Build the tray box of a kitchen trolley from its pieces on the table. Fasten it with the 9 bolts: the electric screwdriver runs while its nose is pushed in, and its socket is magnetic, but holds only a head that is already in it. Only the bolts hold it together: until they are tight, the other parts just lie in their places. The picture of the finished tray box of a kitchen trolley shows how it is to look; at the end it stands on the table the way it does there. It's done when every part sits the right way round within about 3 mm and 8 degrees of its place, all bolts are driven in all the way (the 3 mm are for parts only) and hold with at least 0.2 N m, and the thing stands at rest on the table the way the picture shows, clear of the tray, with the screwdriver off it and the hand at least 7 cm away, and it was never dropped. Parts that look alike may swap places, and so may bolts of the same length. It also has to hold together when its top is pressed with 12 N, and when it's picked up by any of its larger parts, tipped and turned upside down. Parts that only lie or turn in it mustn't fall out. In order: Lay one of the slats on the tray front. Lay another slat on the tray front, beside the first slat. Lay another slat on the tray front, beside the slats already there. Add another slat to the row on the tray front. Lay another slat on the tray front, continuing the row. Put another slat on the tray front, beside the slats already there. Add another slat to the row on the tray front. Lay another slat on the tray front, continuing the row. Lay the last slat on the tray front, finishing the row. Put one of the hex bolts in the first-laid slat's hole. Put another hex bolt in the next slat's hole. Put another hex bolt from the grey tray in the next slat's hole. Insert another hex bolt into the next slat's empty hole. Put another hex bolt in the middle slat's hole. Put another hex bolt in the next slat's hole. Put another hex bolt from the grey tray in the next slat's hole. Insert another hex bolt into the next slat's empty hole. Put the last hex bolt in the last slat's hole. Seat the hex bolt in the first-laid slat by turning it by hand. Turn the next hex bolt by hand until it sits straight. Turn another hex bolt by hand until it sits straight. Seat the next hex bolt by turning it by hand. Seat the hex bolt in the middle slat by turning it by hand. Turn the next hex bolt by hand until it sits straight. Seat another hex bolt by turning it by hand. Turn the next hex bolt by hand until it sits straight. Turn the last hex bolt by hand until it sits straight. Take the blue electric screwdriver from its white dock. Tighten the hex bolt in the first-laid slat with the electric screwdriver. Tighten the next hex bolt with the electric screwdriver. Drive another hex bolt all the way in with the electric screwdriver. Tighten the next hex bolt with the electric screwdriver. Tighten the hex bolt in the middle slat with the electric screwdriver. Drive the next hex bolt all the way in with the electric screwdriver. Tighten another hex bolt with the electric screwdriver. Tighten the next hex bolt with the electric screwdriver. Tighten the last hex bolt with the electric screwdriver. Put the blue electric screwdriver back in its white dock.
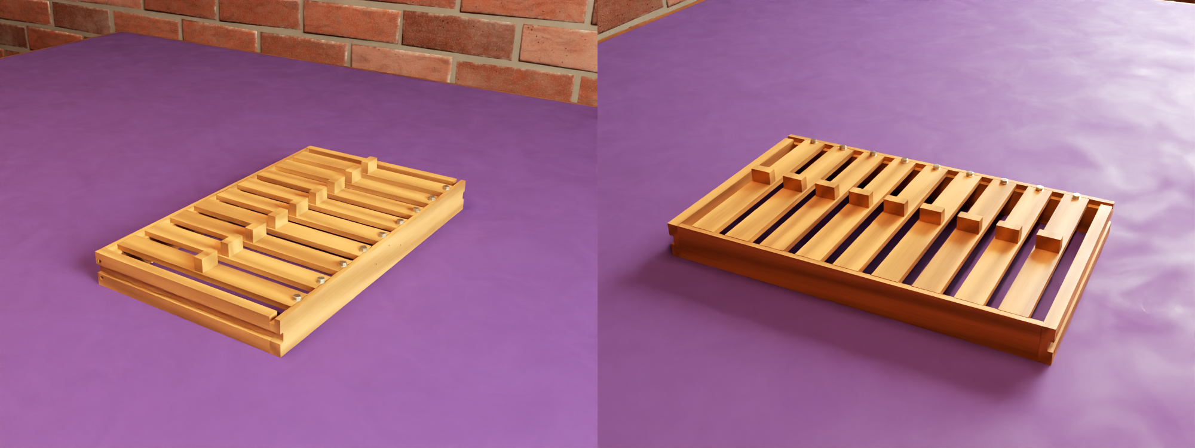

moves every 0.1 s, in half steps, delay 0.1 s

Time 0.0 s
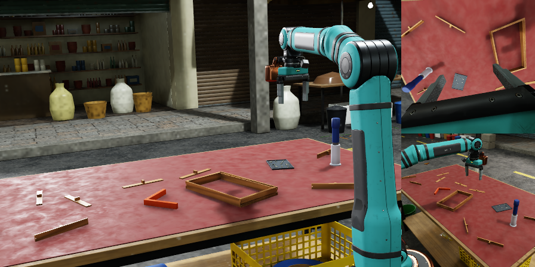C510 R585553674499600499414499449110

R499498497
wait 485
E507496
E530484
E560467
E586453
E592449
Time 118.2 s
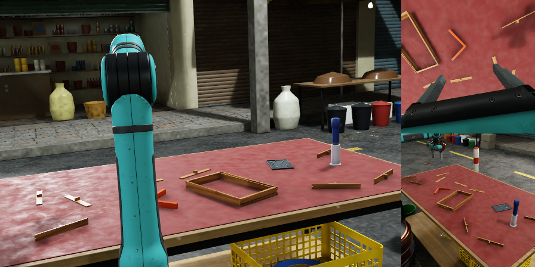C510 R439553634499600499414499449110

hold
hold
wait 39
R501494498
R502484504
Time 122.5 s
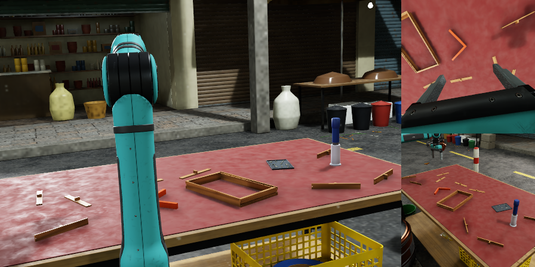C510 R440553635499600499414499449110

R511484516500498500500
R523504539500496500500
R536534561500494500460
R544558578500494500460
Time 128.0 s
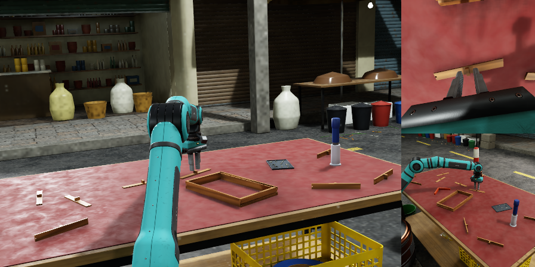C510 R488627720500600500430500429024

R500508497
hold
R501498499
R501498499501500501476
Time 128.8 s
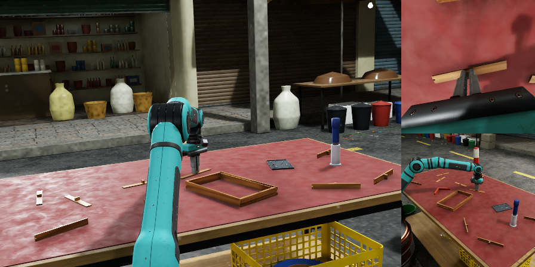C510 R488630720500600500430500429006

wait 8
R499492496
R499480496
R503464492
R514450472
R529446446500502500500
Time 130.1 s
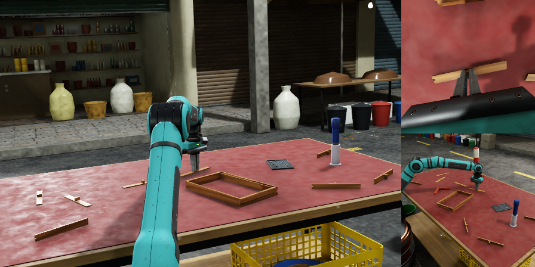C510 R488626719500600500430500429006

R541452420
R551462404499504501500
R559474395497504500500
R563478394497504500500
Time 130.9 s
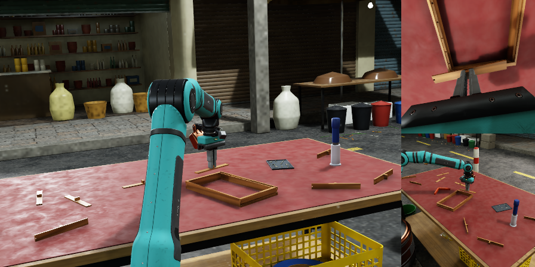C510 R507616686498600499427498432006

R562486391499504499500
R562486389499504499500
R563486387499504501500
R564488388499504501500
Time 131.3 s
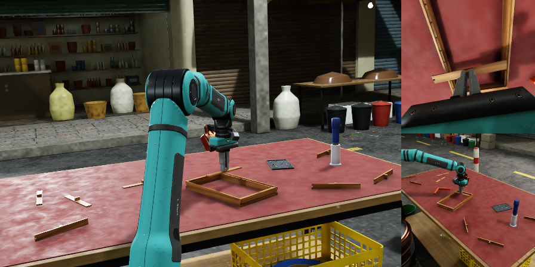C510 R518614667498600499425498434006

R563490391499504502500
R561494392497504500500
R561498392498504499500
R560504394498504499500
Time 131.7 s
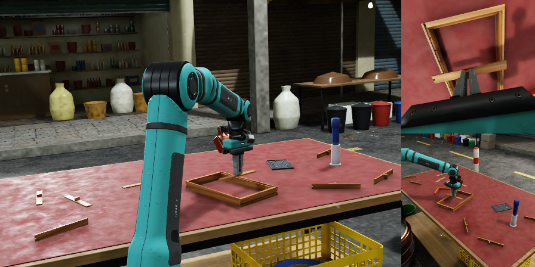C510 R530613648497600498423497436006

R554512404498504499500
R543520422
R526528449500502500500
R512530476
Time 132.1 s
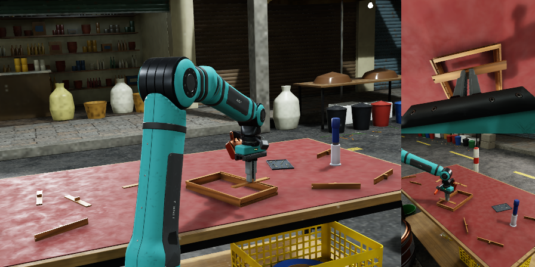C510 R539616632497600498422497438006

R503520492
hold
hold
hold
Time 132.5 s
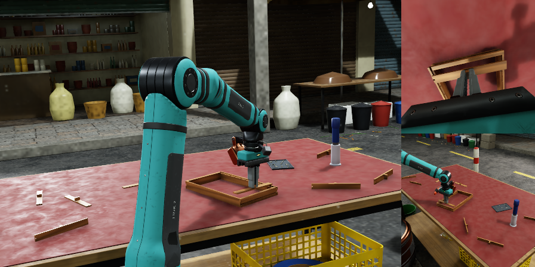C510 R540620630497600498422497438006

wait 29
R498500499
R498502499498502499500
R498506499
R498506499
R500506500
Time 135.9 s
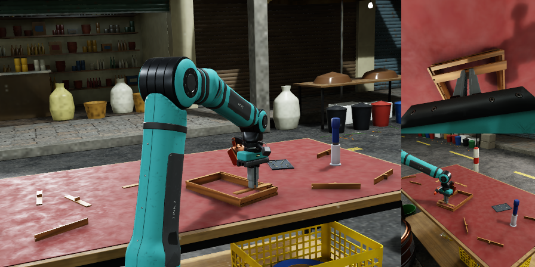C510 R540621630498600497421497439006

R503504500
R503502500
R503502500504500498500
R500502500505500496500
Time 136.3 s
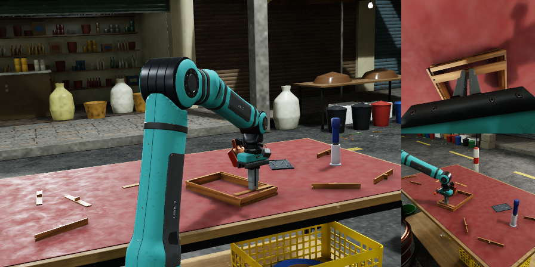C510 R540622630498600497421496439006

R498502499504500495500
R498502499502500497500
hold
R500498497
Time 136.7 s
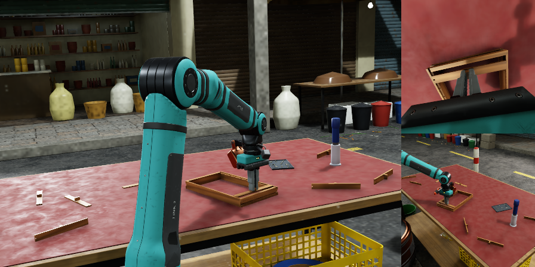C510 R540623631500600499421499439006

hold
hold
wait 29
R500498497500500500514
hold
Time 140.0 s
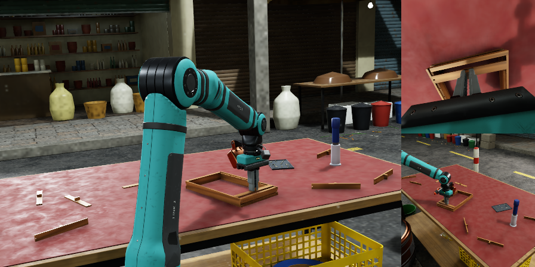C510 R540623631500600500421500439006

hold
hold
R498492499
R494478501
R481466508
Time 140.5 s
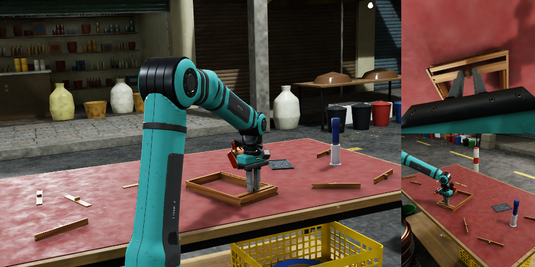C510 R540623631500600500421500439020

R456460524
R429464539500502500503
R407472552501504498500
R396482559
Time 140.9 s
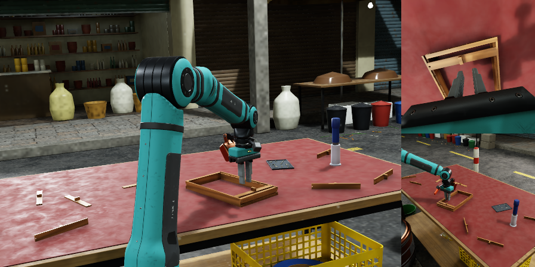C510 R531617636500600500421500439023

R391490560500504500500
R390496563502504501500
R389500562502504501500
R390500563502504501500
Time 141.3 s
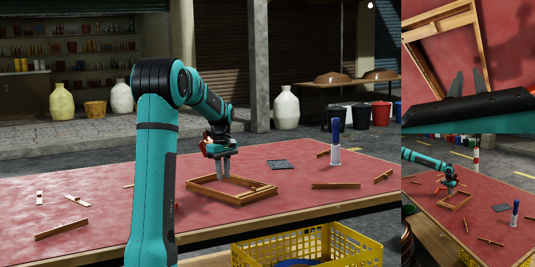C510 R512616647501600500419500441023

R388500563502504501500
R390500562502504501500
R390502562502504501500
R391502563502504501500
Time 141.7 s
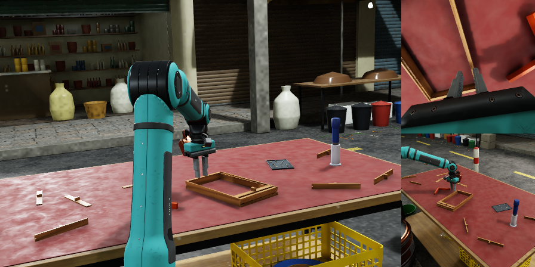C510 R492616658501600500418501443023

R391504564
R390504563502504501500
R390502564502504501500
R392504563499504502500
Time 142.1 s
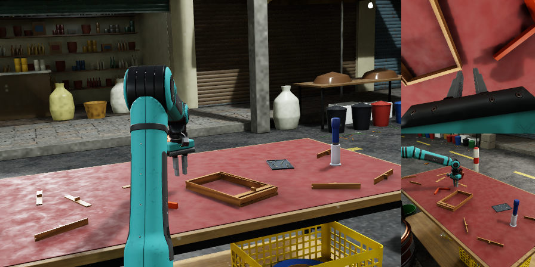C510 R473617670501600500416501445023

R390504563499504502500
R392508561502504501500
R391510561502504501500
R395514559502504501500
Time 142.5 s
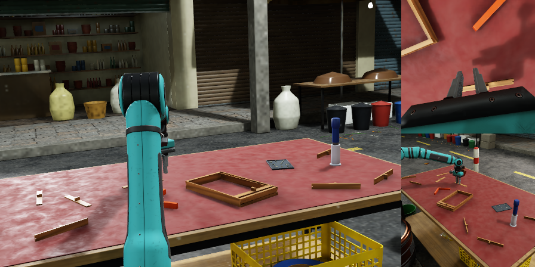C510 R453619682501600500415500448023

R403520555
R421526546502504501500
R449528528
R474524513
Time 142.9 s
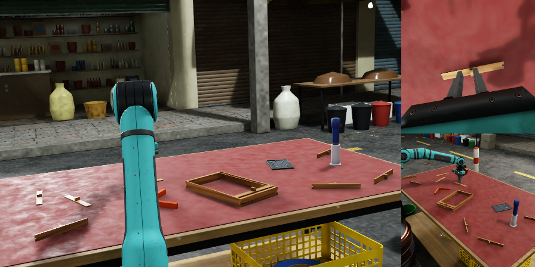C510 R437623692501600500414500450023

R490514501
hold
hold
hold
hold
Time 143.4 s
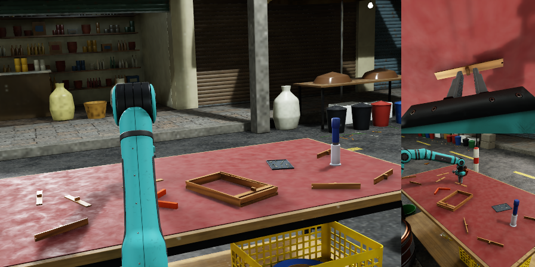C510 R435626693500600500413500450023

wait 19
R499498497
R501504498
R501512498
R501516498
R501514498
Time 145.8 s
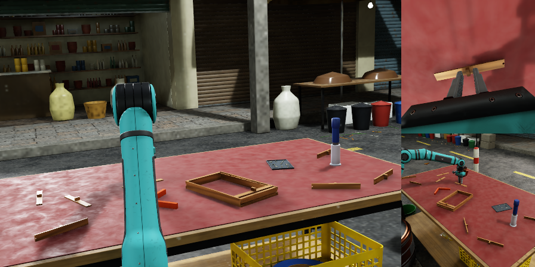C510 R435627693500600500413500450023

R501508498
hold
R499500497
R499498497500500500476
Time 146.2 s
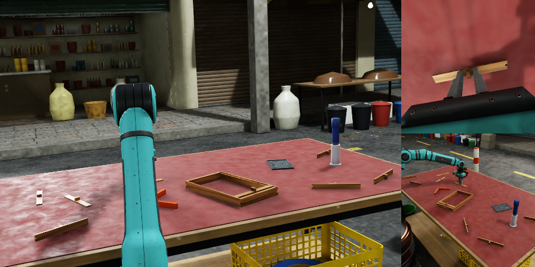C510 R435629693500600500413500450023

hold
hold
hold
hold
hold
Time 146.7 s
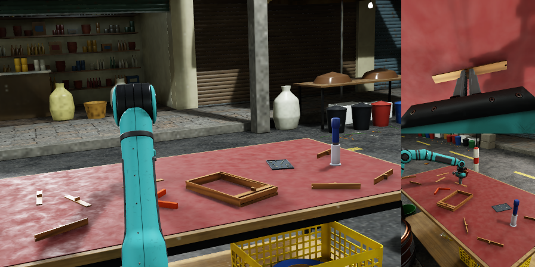C510 R435630693500600500413500450006

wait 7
R499494497
R499482497
R503468495500504500500
R520456486500518500500
R539452476500534500500
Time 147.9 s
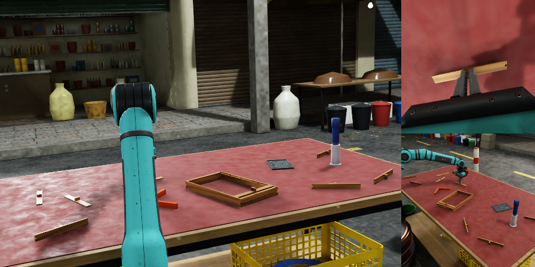C510 R435627692500600500413500451006

R562456465500552500500
R577464456501566498500
R589472449501574498500
R589478445500578498500
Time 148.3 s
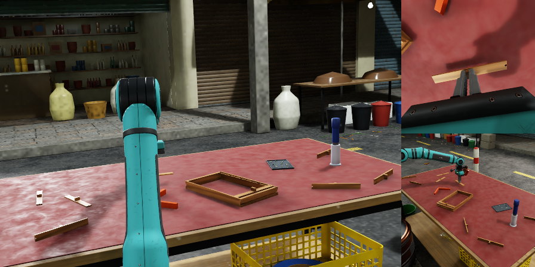C510 R445620687500600500403500477006

R591480446500578498500
R592482445500578498500
R592484445500578498500
R593486445499578498500
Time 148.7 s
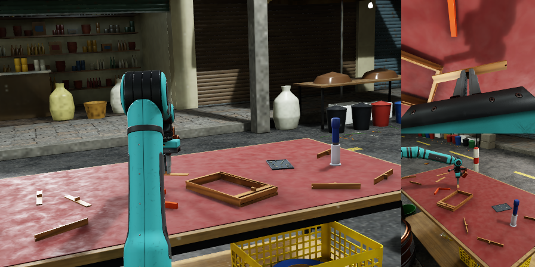C510 R463617677501600500405501531006

R593488446499578498500
R591490445499578498500
R592490446499580498500
R591490445499580499500
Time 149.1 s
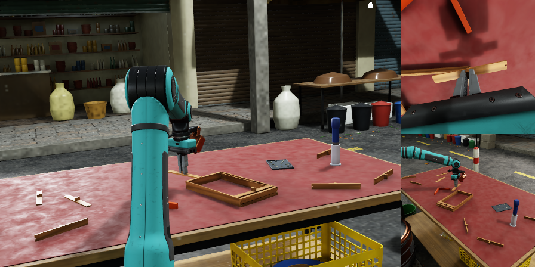C510 R480615668500600499431501573006

R592490446498578499500
R589492445498578499500
R590492446498578499500
R592490446499578497500
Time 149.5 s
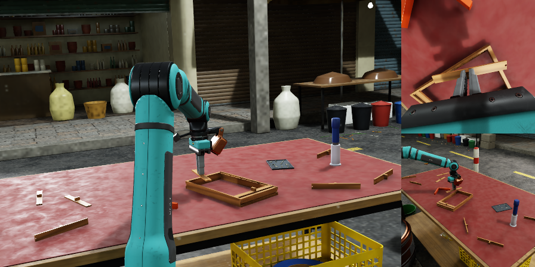C510 R496614658500600498474502597006

R592492447498578498500
R592492447498578498500
R592496446498578500500
R590498444500578500500
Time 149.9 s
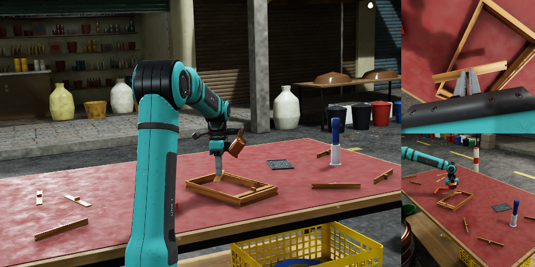C510 R513613649499600497523503597006

R588504446500578500500
R584506447500574500500
R574514456499564498500
R559520462499550498500
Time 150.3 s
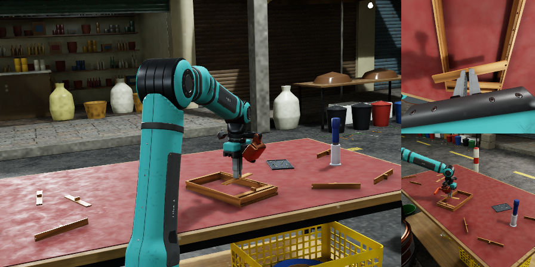C510 R529614640497600498565504576006

R535526478499530499500
R516528488500514500500
R503520497
hold
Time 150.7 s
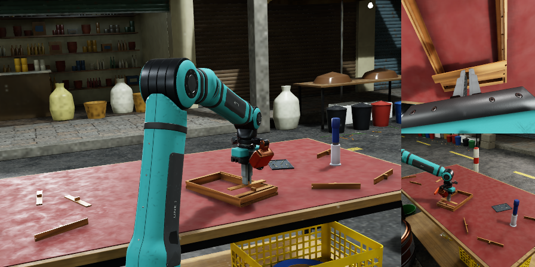C510 R535619636497600498578504562006

hold
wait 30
R500498497
R498502499501502498500
R498504499
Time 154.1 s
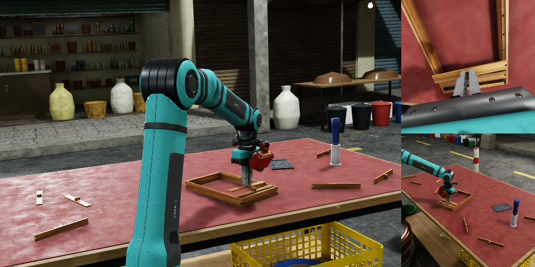C510 R535620636497600498578504562006

R498504499
R498504499
R502504501
R503502502501500498500
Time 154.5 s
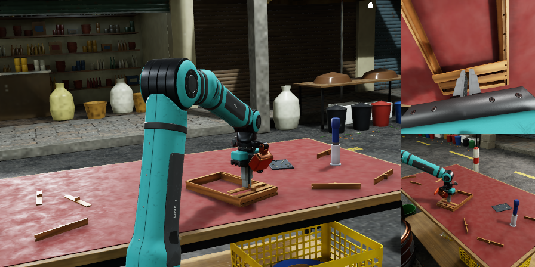C510 R535622637497600498579503562006

R504502501502500497500
R501502498504500495500
R498504499504500495500
hold
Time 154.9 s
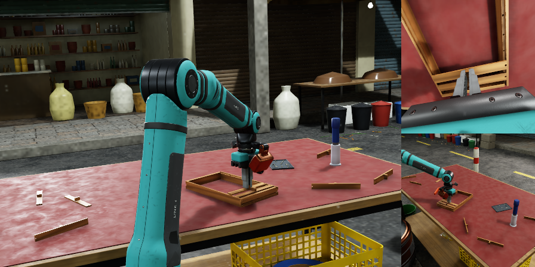C510 R535623637499600499579501562006

R498500499501500498500
R500498497
hold
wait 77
R500498497500500500515
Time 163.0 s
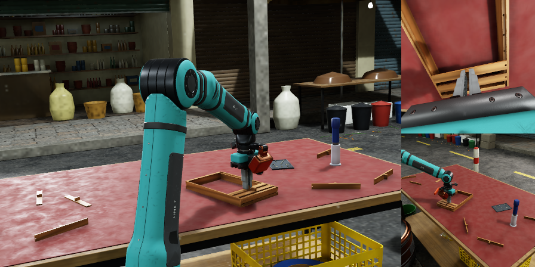C510 R535623637500600500579500562006

R500498497500500500513
hold
R498496499
hold
R496486499
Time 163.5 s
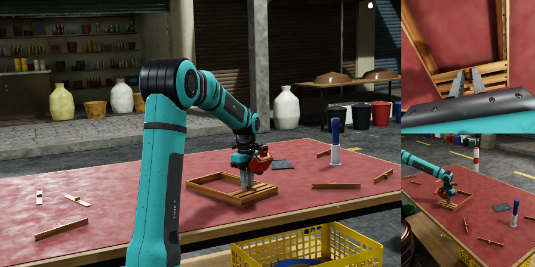C510 R535623637500600500579500562019

R491472498500498500500
R470460499500490500500
R443456501500482500504
R414458504500474500500
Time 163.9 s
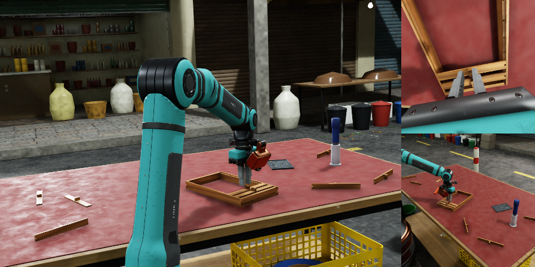C510 R532619637500600500577500564019

R394462506500468500500
R381468506500464500500
R375474505501462501500
R373482508501462502500
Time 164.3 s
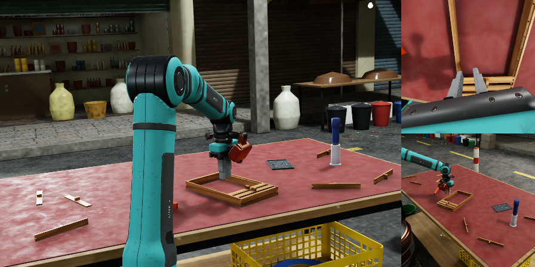C510 R513613639501600500562500578023

R372486509501462502500
R370490507500462500500
R371494505501460502500
R370498505501460502500
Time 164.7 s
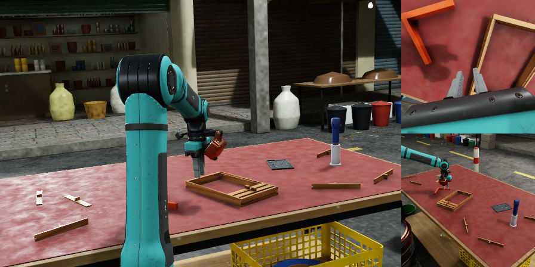C510 R490611640501600500542500591023

R371498507501460502500
R369500508501462502500
R369500506501462502500
R368500504500462502500
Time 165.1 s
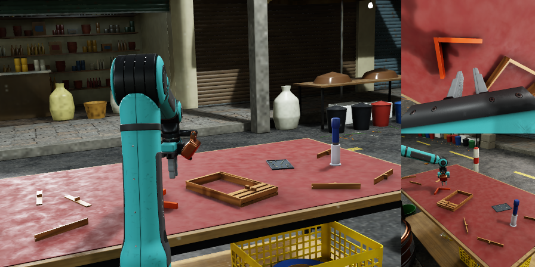C510 R467611642500600500519499598023

R369500505500460502500
R370500507500460502500
R372502507500460502500
R370504508500462502500
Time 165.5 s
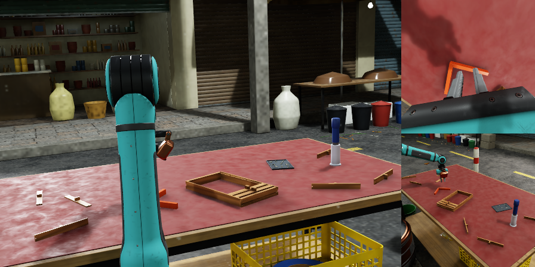C510 R444611643500600500494500600023

R369506508500462500500
R369508508500462500500
R370508507500460502500
R371512508499460502500
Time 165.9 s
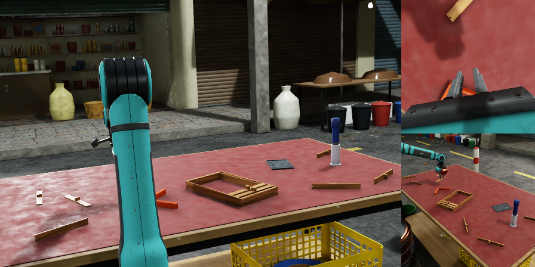C510 R421613644501600500471500596023

R372516509499462502500
R375524509501462503500
R378530509501464503500
R389534506501466503500
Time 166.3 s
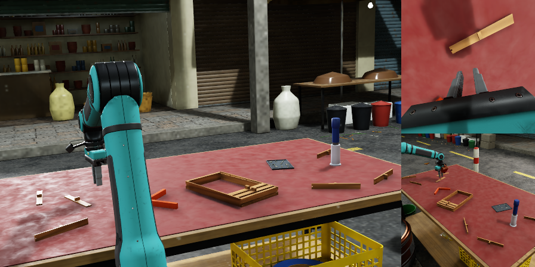C510 R398616646500600500448500586023

R399536506500470500500
R426536503500478500500
R455534502500486500500
R482524500500494503500
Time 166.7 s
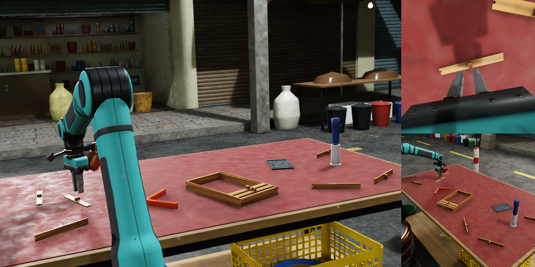C510 R381623647501600500434501575023

hold
R499502499
hold
hold
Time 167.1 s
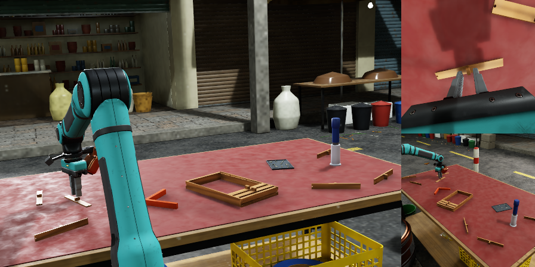C510 R380625647499600500433500574023

hold
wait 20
R501502499
R501510499
R501516499
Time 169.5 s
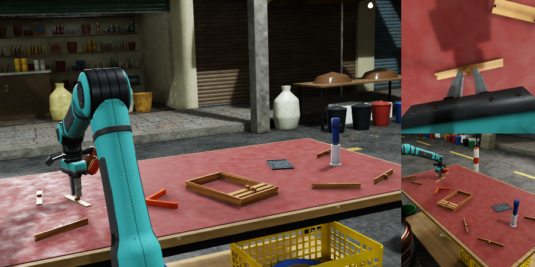C510 R380626647499600500433500574023

R501516499
R501512499
hold
R500502497
